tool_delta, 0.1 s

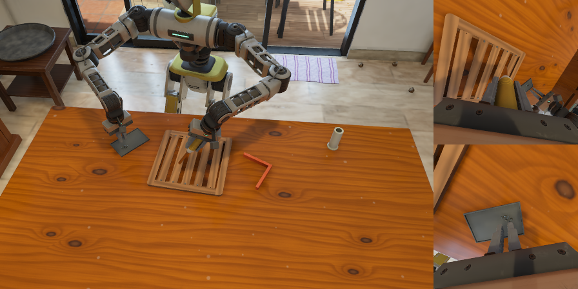R -405 1110 964, 0 100 0, -73 0 -68, 10. L -89 987 817, -48 88 1, -88 -48 -3, 31. Base. Camera 1171, 0 77 64, 100 0 0

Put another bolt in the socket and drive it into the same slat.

R499501503500500532500 L471530503498500500490 B500500500
